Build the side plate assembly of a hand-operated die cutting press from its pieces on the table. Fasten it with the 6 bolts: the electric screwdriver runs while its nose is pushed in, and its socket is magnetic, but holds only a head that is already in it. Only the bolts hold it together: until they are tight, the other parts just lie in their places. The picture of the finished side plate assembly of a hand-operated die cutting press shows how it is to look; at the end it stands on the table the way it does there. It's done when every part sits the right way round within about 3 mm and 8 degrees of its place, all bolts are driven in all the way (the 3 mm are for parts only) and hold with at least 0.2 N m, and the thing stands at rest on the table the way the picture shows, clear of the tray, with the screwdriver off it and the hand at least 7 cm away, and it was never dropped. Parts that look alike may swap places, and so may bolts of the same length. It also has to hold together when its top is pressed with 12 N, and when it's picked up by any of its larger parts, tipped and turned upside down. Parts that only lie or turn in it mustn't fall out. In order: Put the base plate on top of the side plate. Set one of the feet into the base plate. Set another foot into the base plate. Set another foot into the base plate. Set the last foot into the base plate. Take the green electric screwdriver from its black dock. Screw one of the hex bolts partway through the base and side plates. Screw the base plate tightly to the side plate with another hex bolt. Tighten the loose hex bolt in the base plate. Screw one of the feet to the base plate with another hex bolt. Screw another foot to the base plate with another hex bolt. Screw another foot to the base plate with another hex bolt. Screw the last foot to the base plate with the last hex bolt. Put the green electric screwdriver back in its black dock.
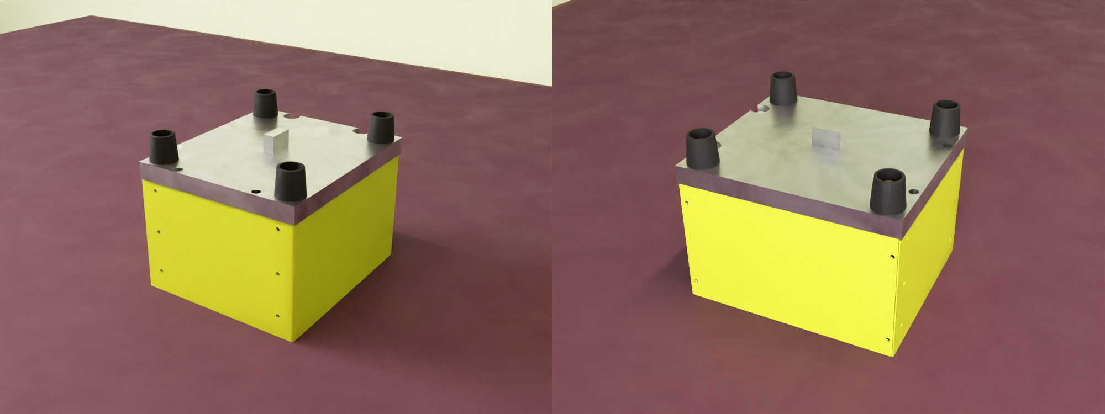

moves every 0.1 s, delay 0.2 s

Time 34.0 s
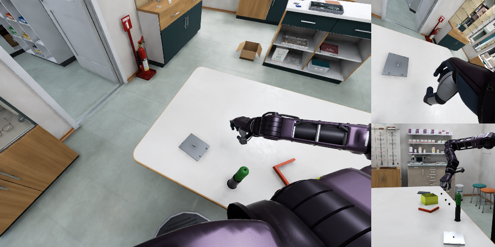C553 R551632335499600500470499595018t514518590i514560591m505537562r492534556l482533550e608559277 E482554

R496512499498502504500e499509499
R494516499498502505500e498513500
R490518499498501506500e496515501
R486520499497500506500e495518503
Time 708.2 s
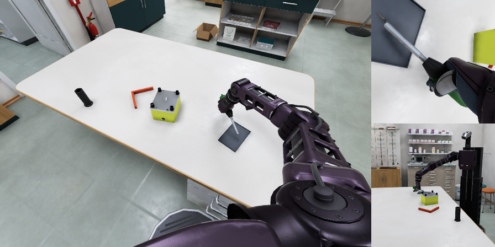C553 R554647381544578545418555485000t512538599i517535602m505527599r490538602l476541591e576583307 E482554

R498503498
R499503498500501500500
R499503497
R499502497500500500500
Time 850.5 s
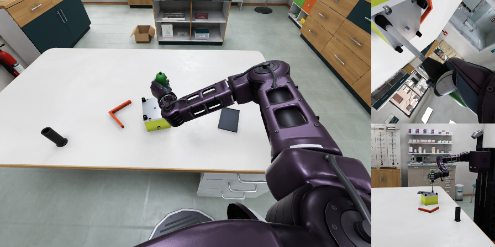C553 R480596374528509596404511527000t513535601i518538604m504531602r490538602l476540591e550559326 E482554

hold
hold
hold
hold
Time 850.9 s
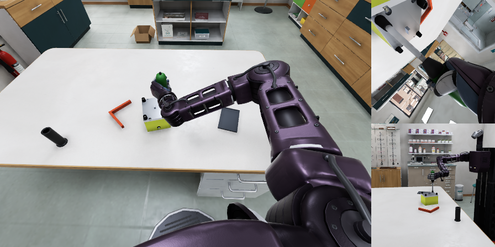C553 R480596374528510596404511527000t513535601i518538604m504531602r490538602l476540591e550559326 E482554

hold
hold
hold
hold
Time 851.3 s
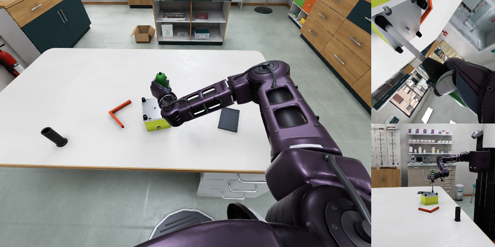C553 R480596374528510596404511527000t513535601i518538604m504531602r490538602l476540591e550559326 E482554

hold
hold
hold
hold
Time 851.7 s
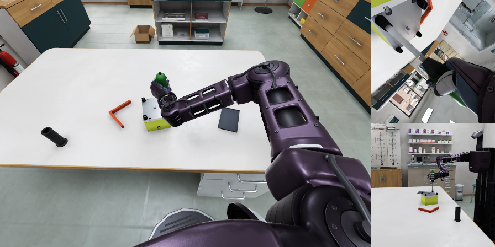C553 R480596374528510596404511527000t513535601i518538604m504531602r490538602l476540591e550559326 E482554

hold
hold
hold
hold
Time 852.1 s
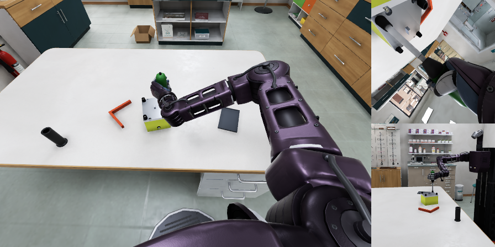C553 R480596374528510596404511527000t513535601i518538604m504531602r490538602l476540591e550559326 E482554

R499503499
hold
hold
hold
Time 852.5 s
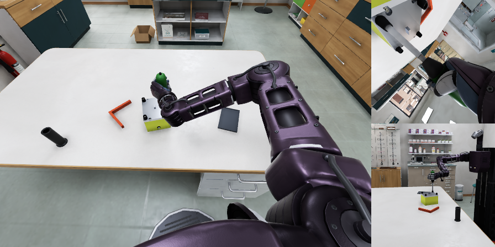C553 R480597374528510596404511527000t512535601i518537604m504531602r490538602l476540591e550559326 E482554

hold
hold
hold
hold
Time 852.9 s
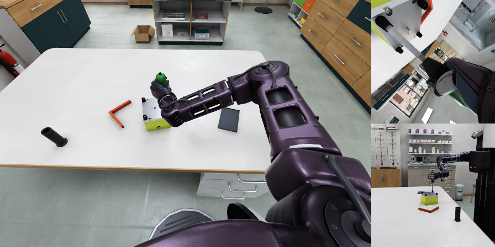C553 R480597374528510596404511527000t512535601i518537604m504531602r490538602l476540591e550559326 E482554

hold
hold
R500503498
hold
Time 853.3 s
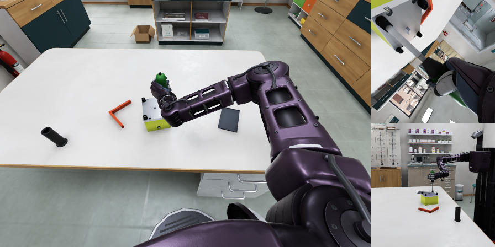C553 R480597374528510596404511527000t512535601i518537604m504531602r490538602l476540591e550559326 E482554

hold
hold
hold
R499502499
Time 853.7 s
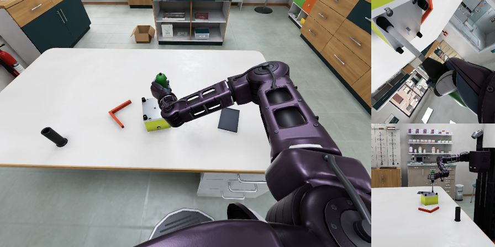C553 R480597373528509596404511527000t512535601i518537604m504531602r490538602l476540591e550559326 E482554

hold
R499503499
hold
hold
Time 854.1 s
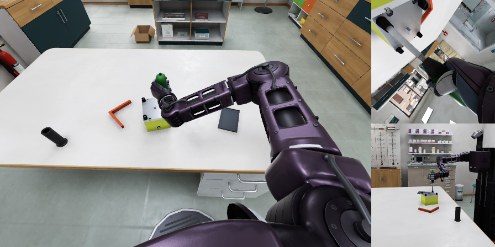C553 R480597374528510596404511527000t512535601i518537604m504531602r490538602l476540591e550559326 E482554

hold
hold
hold
hold
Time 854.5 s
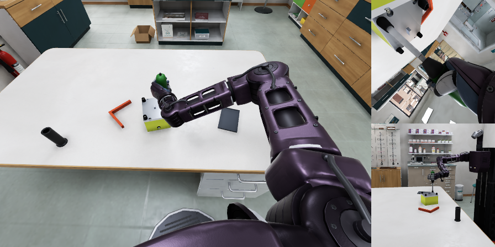C553 R480597374528510596404511527000t512535601i518537604m504531602r490538602l476540591e550559326 E482554

hold
hold
hold
hold
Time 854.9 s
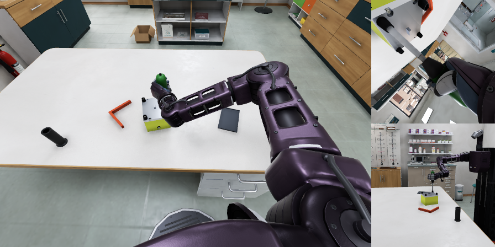C553 R480597374528510596404511527000t512535601i518537604m504531602r490538602l476540591e550559326 E482554

hold
hold
hold
R499502499
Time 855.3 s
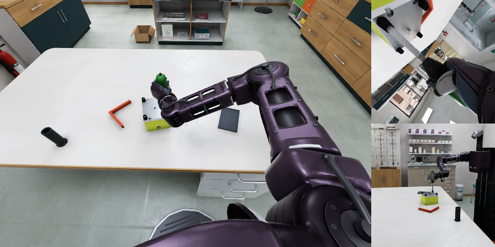C553 R480597374528510596404511527000t512535601i517537604m504531602r490538602l476540591e550559326 E482554

R499503499
hold
hold
hold
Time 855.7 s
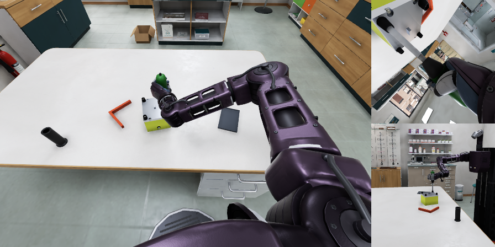C553 R480597374528509596404511527000t512535601i517537603m504531602r490538602l476540591e550560326 E482554

hold
hold
hold
hold
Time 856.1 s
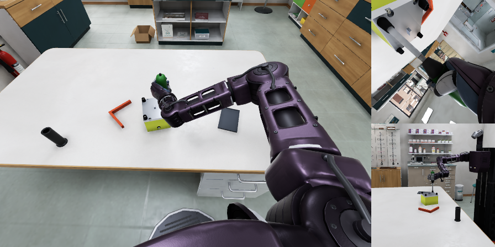C553 R480597374528510596404511527000t512535601i517537603m504531602r490538602l476540591e550560326 E482554

hold
hold
hold
R500503499
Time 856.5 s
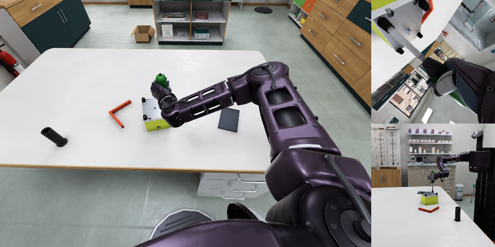C553 R480597374527510596404511526000t512535601i517537603m504531602r490538602l476540591e550560326 E482554

hold
R499503499
hold
Ri496471478
